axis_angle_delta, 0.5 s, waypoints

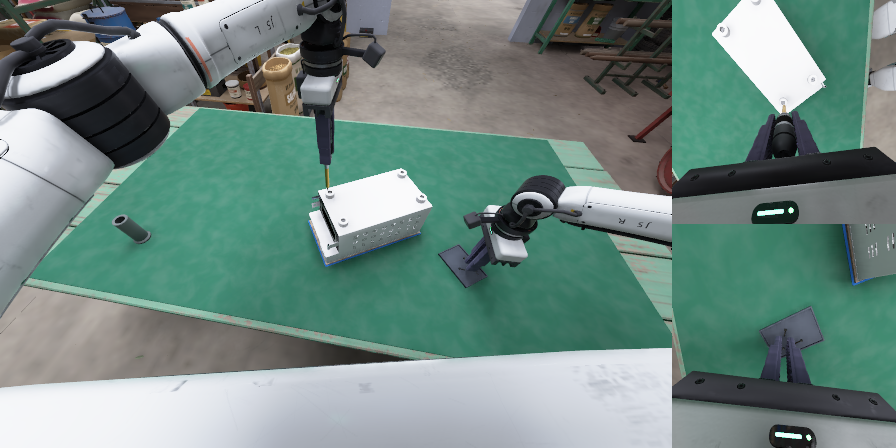R 387 -382 44, -1 -5 -100, 98 -22 0, 10. L 571 -6 274, 0 -1 -100, -98 22 0, 30. Base. Camera 143 -4 593, 58 -3 -81, -5 -100 0

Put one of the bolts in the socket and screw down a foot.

right position: 0.0 -0.2 0.1; rotation: 0.96 -0.21 -0.16 3.1
left position: 0.0 0.0 0.1; rotation: 0.77 -0.64 -0.01 0.1; gripper: 0.0
base: 0.0 0.0 0.0
